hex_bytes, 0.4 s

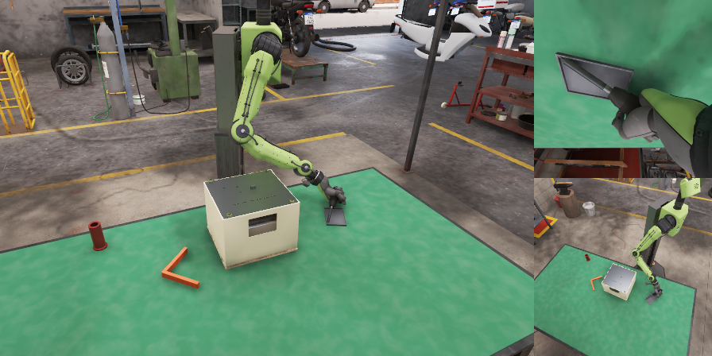R 338 791 1236, 93 -2 -36, 11 96 24, 0, tips 35 64 102, 20 38 67, 5 37 67, -10 34 61. Base. Camera 846, 0 49 87, 100 -1 0

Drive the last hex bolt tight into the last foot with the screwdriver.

7907FA7DF7FA7D5829FFF80080080080080080080E7FF80A8008008008008007FD
